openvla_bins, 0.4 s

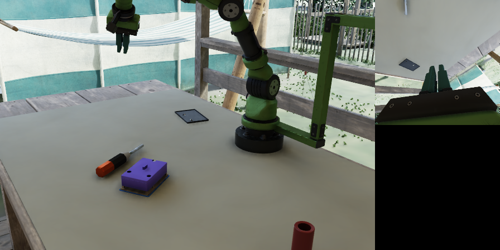R -213 -253 1265, -14 66 74, -98 -18 -3, 10. Camera 548, 1 -94 -35

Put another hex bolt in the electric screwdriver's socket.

155 80 173 133 105 117 27
